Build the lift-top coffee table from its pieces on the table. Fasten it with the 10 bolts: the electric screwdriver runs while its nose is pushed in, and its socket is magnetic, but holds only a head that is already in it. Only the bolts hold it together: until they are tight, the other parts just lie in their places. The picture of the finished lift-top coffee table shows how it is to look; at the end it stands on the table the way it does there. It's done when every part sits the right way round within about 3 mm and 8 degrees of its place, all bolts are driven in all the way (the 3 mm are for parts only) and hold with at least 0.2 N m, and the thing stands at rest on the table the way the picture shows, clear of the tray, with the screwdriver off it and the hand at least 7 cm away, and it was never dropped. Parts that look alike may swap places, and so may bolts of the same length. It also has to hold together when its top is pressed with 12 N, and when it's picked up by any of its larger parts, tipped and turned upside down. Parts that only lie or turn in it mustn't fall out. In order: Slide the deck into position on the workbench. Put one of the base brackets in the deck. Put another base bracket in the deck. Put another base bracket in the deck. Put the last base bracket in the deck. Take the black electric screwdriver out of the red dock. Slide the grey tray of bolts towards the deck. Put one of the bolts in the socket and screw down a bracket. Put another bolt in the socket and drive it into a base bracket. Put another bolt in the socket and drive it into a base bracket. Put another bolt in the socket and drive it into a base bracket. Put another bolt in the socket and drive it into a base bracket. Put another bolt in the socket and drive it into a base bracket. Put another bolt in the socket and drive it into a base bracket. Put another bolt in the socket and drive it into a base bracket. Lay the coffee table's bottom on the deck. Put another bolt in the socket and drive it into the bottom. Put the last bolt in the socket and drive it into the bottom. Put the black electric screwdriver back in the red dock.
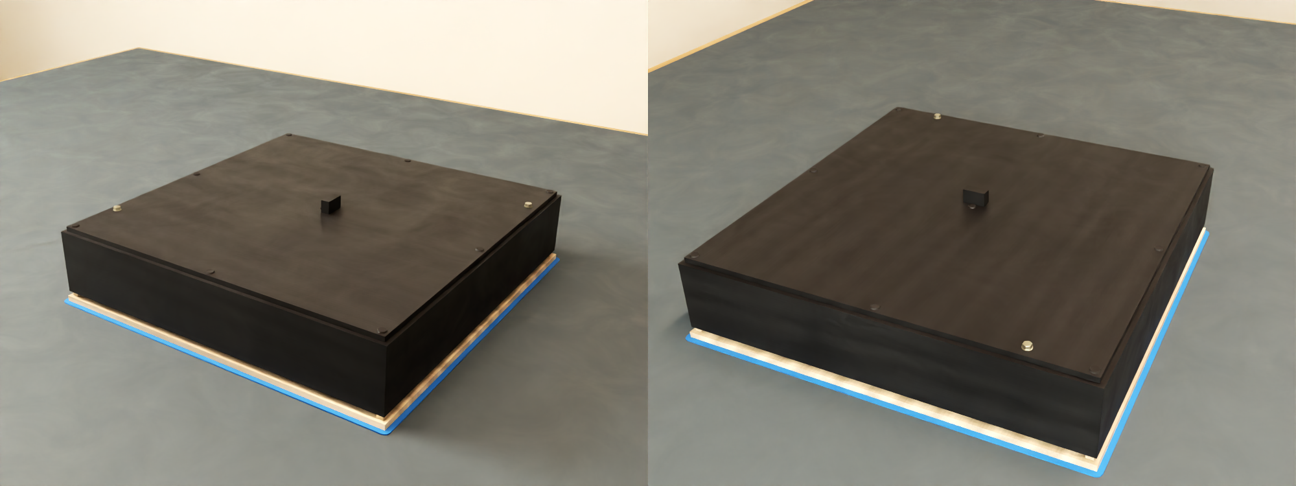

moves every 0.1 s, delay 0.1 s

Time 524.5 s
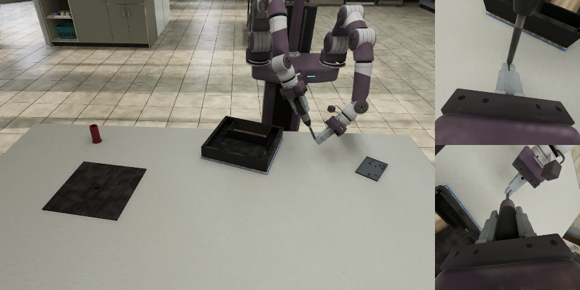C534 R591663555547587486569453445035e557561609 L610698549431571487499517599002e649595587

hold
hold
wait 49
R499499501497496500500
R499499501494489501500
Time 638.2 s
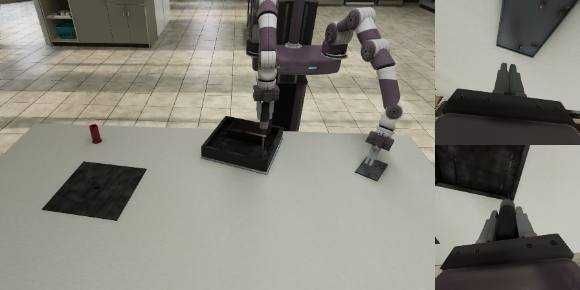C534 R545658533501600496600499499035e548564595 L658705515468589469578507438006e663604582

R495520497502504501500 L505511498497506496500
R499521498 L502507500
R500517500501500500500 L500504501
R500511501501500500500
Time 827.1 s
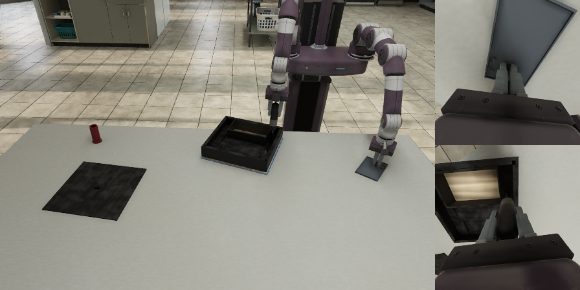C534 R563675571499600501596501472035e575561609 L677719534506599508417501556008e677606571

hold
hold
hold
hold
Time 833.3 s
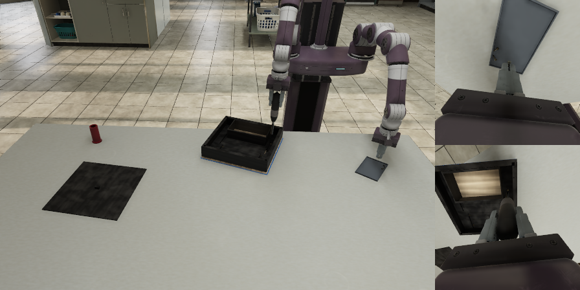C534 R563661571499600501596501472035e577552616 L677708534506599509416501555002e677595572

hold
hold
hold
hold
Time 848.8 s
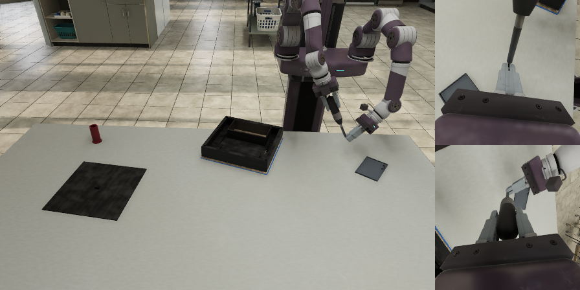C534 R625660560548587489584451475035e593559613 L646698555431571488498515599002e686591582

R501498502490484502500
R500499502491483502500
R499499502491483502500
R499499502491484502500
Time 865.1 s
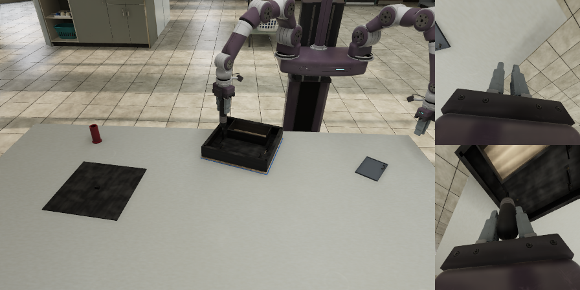C534 R505673577500600501570501428035e544573614 L729693558500600499590500544018e713575590

hold
R500499501
hold
hold
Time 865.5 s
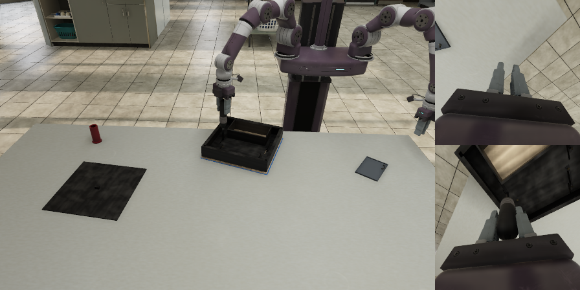C534 R505674577500600501570501428035e544573614 L729693558500600499590500544018e713575590

hold
hold
hold
hold
R501498501
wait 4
R500500501
R500501501
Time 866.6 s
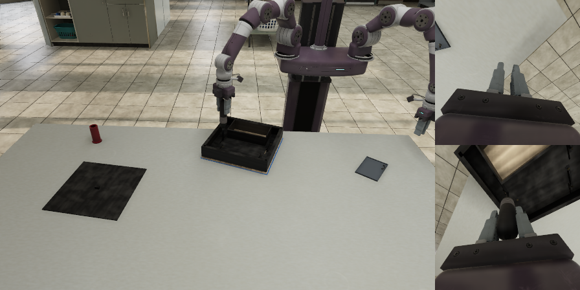C534 R505674577500600501570501428035e544573614 L729693558500600499590500544018e713575590

R500501501
R501501501
R501501501
R500502501
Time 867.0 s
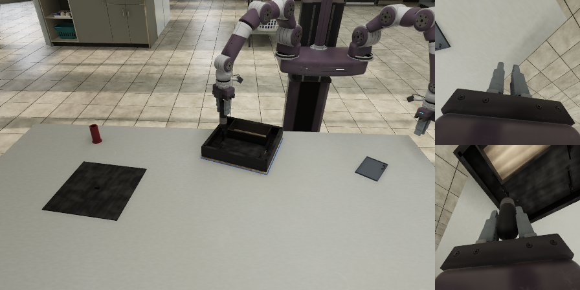C534 R505675577500600501570501428035e544574614 L729693558500600499590500544018e713575590

R500503501
R500503501
hold
hold
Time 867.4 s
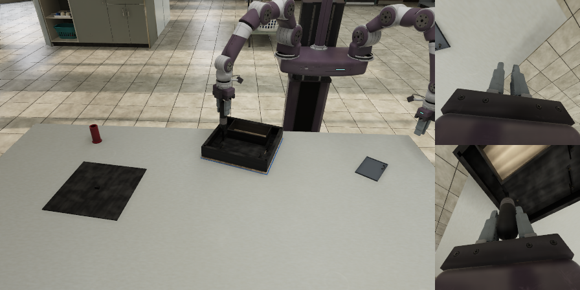C534 R505676577500600501570501428035e544574614 L729693558500600499590501544018e713575590

R500503501
hold
hold
hold
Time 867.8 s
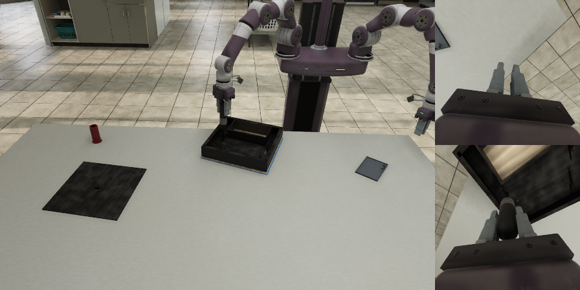C534 R505676577500600501570501428035e544575614 L729693558500600499590501544018e713575590

hold
hold
hold
R500503502
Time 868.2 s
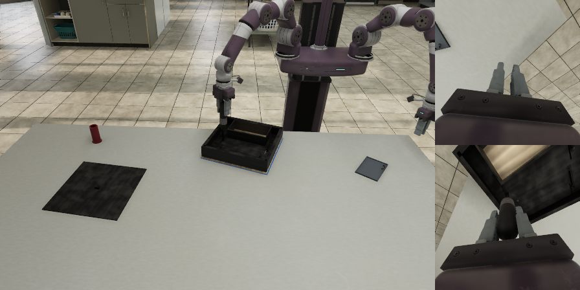C534 R505676577500600501570501428035e544575614 L729693558500600499590501544018e713575590

hold
R501503501
hold
R500503501
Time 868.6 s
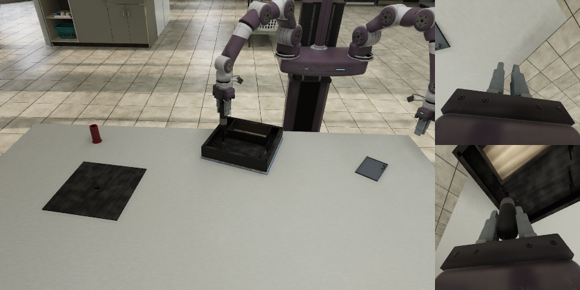C534 R505676577500600501570501428035e544575614 L729693558500600499590501544018e713575590

hold
hold
hold
hold
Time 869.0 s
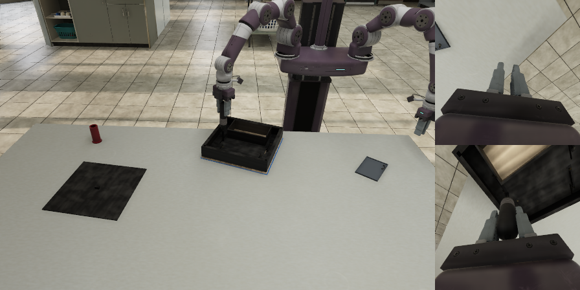C534 R505676577500600501570501428035e544575613 L729693558500600499590501544018e713575590

R500503501
hold
R500503501
hold
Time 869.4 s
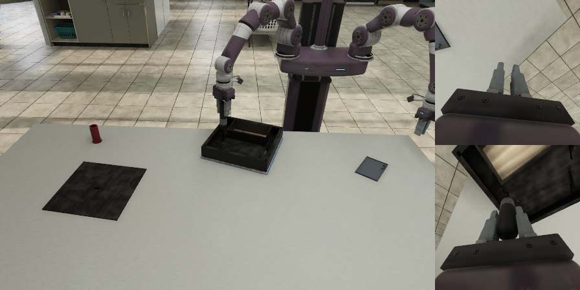C534 R505677577500600501570501428035e543575613 L729693558500600499590501544018e713575590

hold
R500503501
hold
hold
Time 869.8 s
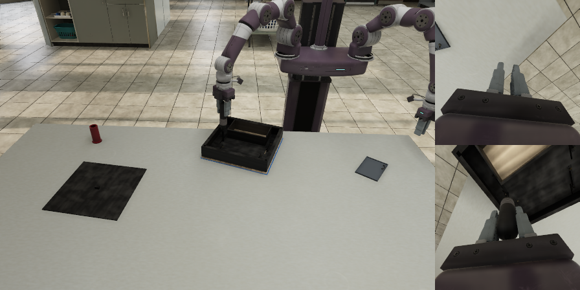C534 R505677577500600501570501428035e543575613 L729693558500600499590501544018e713575590

hold
hold
hold
hold
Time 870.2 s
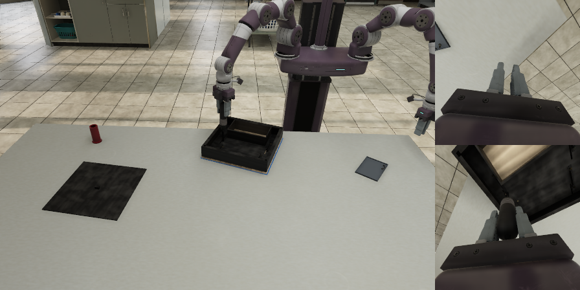C534 R505677577500600501570501428035e543575613 L729693558500600499590501544018e713575590

hold
hold
hold
hold
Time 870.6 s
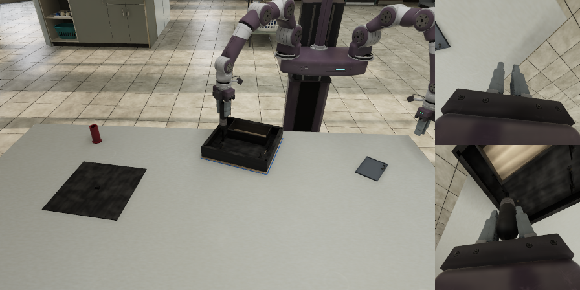C534 R505677577500600501570501428035e543575613 L729693558500600499590501544018e713575590

hold
R500501501
R500499501
R500496501
R501491501
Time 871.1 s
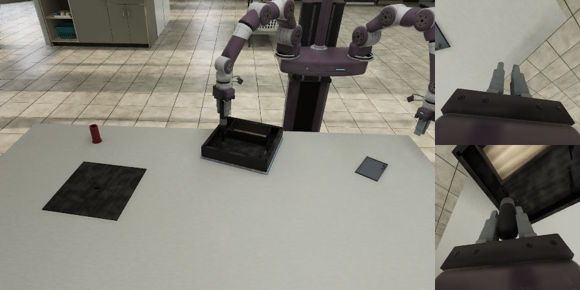C534 R505676577500600501570501428035e544575613 L729693558500600499590501544018e713575590

R501484501
R501476501
R501469502
R501461501499500501500
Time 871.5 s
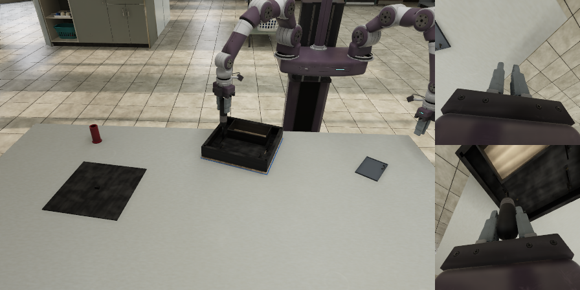C534 R506671577500600501570501428035e545571615 L729693558500600499590500544018e713575590

R501461501
R501469501e505481504
R500480501
R500490501
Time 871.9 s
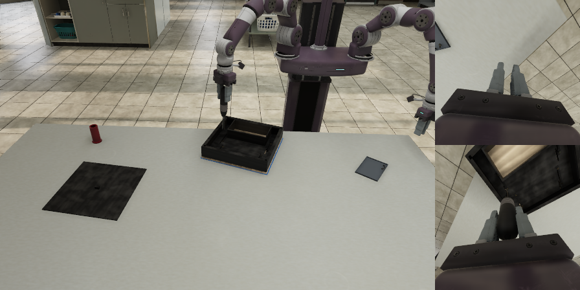C534 R506656577499600500569501428035e548561618 L729692558500600499590500544018e714574589

hold
hold
hold
hold
hold
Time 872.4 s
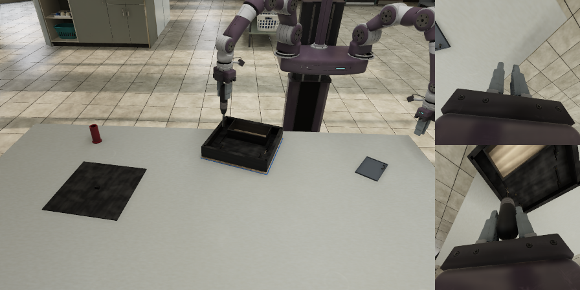C534 R506656577499600500569501428035e548561618 L729693558500600499590500544018e714575589

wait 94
R503498501500499500500 L503500503
R510497500500496500500 L508500506500502500500
R520496500500492500500e509488499 L517501512501504500500
R532495500500487500500 L528501520501505501500
R541494500500482500500 L538503526501507501500
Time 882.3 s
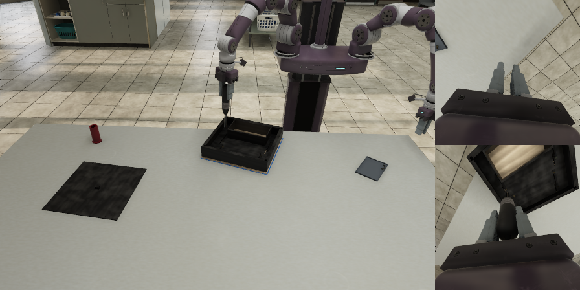C534 R509655577499600500573501432035e550559618 L732693560500600500591500542018e716575590

R547495500500479500500 L542504530501508501500
R550493498500476500500 L545503531500509500500
R553494497501474499500 L546503531499509499500
R554495497501473499500 L546504531499509499500
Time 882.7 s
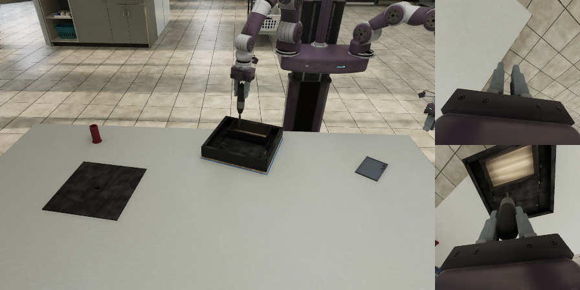C534 R528654576498600500590502456035e561553619 L749695571498600501595502531018e728576597

R554495499501472499500 L546503531500509499500
R553495499500471499500 L545503531500510499500
R550494499500472499500 L543502530500510498500
R547495498501473499500 L542502530499510498500
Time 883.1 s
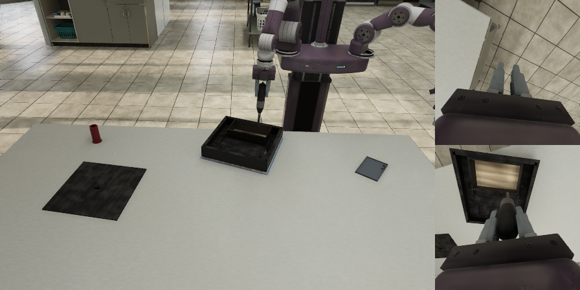C534 R550653574498600500600502495035e572548621 L768696584498600500598502518018e739580606

R543495498501475499500 L542502530500511499500
R536496498500479499500 L544502531500512499500
R526496499500484499500 L545502532500512499500
R515497500500490499500 L544502531500512499500
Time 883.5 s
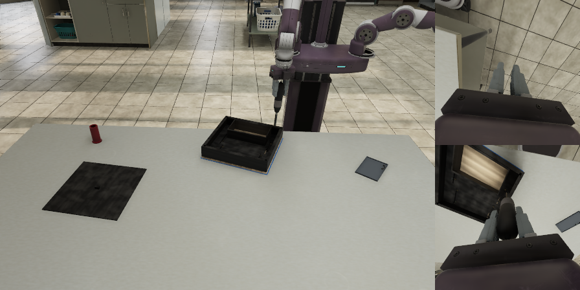C534 R568651573498600500595502530035e580546622 L786698596499600499600501503018e749585616

L542502529501512499500
R500498501 L534502524501511499500
R499498501 L524501517500508499500
L514500511500505499500
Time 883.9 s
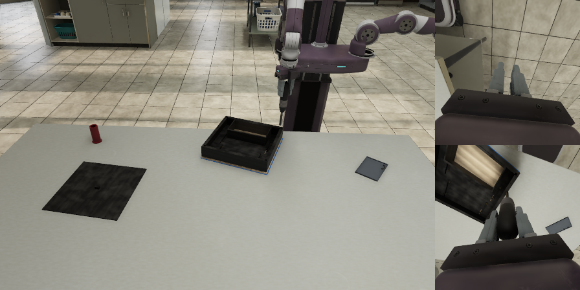C534 R572651573499600500592501538035e582546622 L804700608499600500599501484018e756596625

L506499505
L502499502500500499500
hold
hold
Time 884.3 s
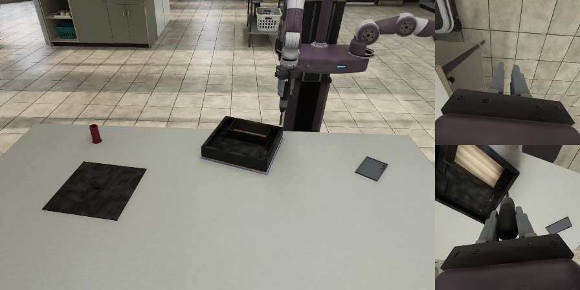C534 R573651573499600500593501538035e582546622 L807700610499600500598501481018e757597626

hold
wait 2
B499494500
B497485500
L497497501 B494474500
